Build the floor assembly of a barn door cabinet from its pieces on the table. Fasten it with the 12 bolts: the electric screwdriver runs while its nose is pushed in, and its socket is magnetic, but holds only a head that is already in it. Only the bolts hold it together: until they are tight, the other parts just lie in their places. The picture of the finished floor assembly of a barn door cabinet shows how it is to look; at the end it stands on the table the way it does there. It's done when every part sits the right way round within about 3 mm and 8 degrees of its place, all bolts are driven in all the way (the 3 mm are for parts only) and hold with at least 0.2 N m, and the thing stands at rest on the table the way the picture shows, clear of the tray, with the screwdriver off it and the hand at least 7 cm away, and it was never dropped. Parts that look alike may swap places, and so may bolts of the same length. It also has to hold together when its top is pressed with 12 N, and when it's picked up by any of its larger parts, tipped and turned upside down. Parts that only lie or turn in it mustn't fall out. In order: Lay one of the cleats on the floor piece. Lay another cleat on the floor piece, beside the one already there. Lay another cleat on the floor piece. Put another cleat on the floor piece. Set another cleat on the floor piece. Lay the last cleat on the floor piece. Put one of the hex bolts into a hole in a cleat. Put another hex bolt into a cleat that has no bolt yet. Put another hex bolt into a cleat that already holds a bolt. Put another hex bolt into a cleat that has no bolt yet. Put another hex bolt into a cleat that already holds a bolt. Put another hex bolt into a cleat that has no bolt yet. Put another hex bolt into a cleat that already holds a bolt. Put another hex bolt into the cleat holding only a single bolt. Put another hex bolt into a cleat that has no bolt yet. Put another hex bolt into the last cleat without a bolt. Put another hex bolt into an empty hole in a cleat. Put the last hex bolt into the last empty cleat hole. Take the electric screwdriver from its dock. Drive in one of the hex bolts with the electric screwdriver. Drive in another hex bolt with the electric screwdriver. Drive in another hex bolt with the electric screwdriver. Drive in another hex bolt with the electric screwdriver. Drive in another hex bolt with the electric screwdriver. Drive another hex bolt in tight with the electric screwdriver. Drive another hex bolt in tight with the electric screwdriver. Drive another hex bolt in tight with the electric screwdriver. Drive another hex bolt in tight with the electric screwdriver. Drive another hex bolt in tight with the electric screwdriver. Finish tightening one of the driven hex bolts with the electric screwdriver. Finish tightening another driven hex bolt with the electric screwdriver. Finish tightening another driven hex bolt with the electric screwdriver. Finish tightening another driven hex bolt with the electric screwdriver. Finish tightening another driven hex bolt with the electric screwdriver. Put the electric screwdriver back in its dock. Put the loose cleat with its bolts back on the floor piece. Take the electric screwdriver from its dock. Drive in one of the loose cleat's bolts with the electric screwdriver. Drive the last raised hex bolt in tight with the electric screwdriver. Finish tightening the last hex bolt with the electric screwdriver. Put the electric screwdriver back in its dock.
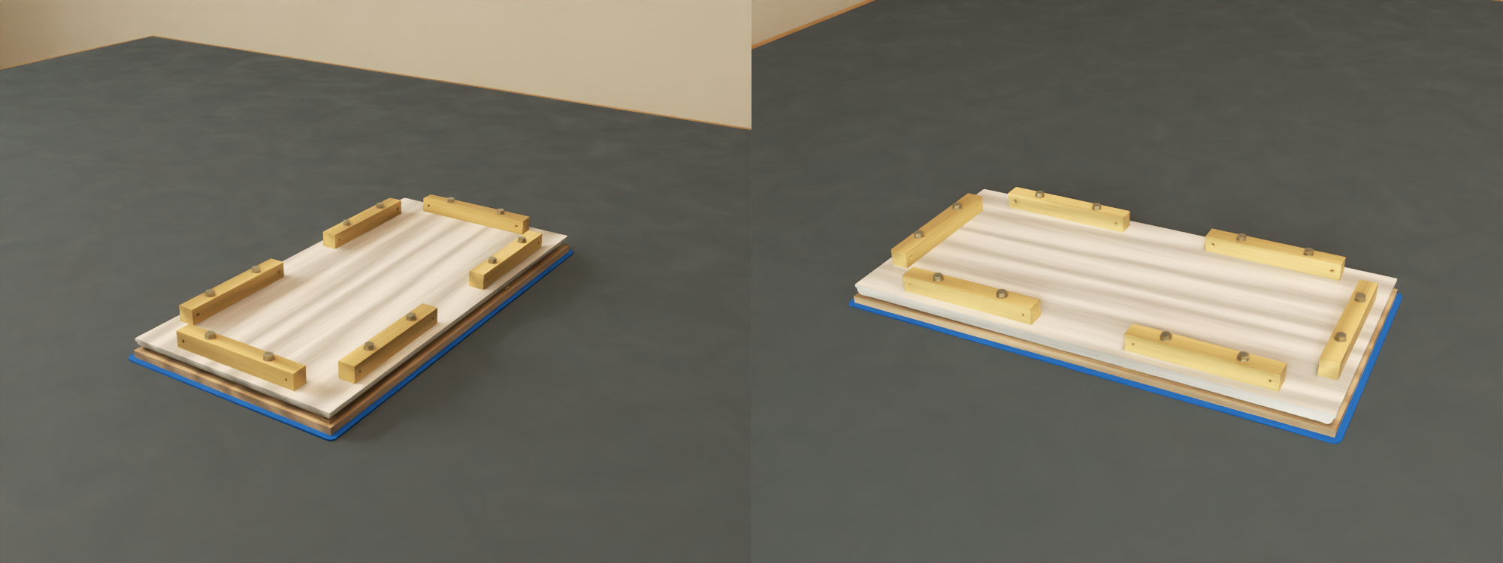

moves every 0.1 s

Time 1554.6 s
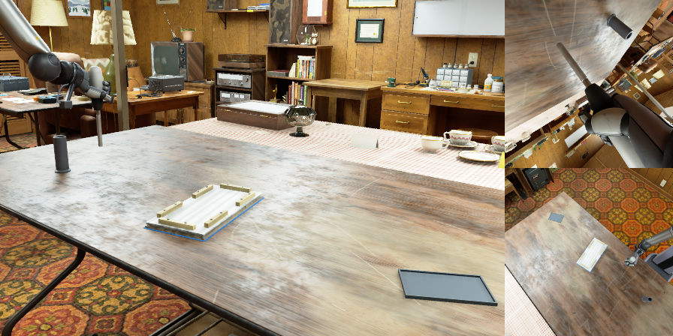C516 R412537566593519533462536585000t531555585i516530560m505529562r493525559e334459523

R447500550500496501500
R447500549500496501500
R446500549500496500500
R446500548500496500500e465499522
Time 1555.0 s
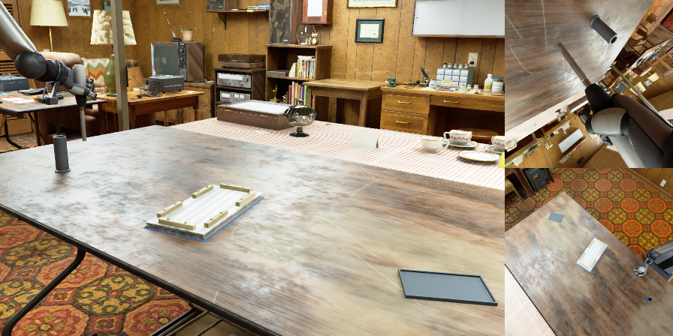C516 R394537584591519537459536584000t531555585i516530560m505529562r493525559e323458533

R446499549500495500500
R446500549e471501515
R447501550500495501500m500507479e479501510
R446502550500495501500e488501506
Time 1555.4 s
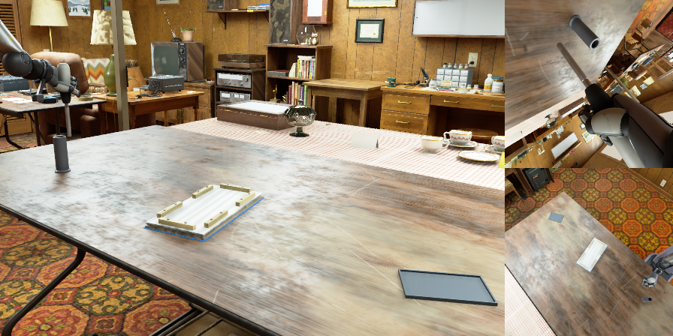C516 R378537600589519541455536582000t531555585i516530560m505528562r493525559e313458539

R447502549499494501500e497502503
R448501547499493500500e503503503
R454501541500493500500e508503503
R463500534500493500500r499509478e509504503
